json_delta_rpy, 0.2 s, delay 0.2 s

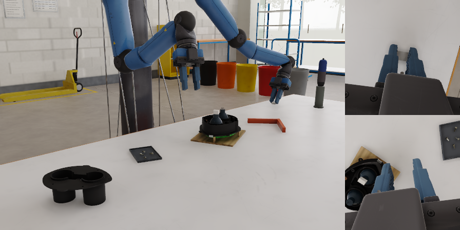R 484 -179 206, 35 -19 -92, -35 -93 6, 32. L 333 547 27, 7 -57 -82, -99 -13 0, 17. Base. Camera 1272 -910 389, -75 62 -25, 64 77 -1

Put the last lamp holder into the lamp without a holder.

{"left": {"position": {"x": 5.4, "y": -19.7, "z": 11.6}, "rotation": {"roll": 4.7, "pitch": -1.6, "yaw": 3.0}, "grip": 0.00}}
